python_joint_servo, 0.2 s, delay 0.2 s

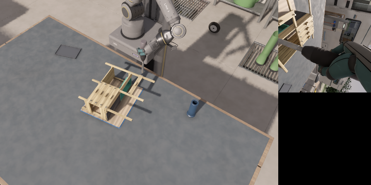R joints -77 13 -4 114 -48 93 70, 266 205 296, -1 -80 -60, 100 -1 -1, 0, tips 12 40 102, 17 47 103, 3 37 103. Torso joints 572. Base. Camera 972 724 1138, -48 -35 -81, -60 80 1
arm.servo_j([-1.342, 0.228, -0.064, 1.984, -0.846, 1.628, 1.224])
arm.gripper.move(0.000)
arm.move_thumb(0.012, 0.040, 0.102)
arm.move_index(0.017, 0.047, 0.103)
arm.move_middle(0.003, 0.037, 0.103)
torso.move(0.572)
base.move(0.000, 0.000, 0.000)

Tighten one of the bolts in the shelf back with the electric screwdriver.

arm.servo_j([-1.339, 0.242, -0.064, 1.991, -0.842, 1.616, 1.239])
arm.move_thumb(0.010, 0.052, 0.097)
arm.move_index(0.017, 0.038, 0.099)
arm.move_middle(0.004, 0.035, 0.101)
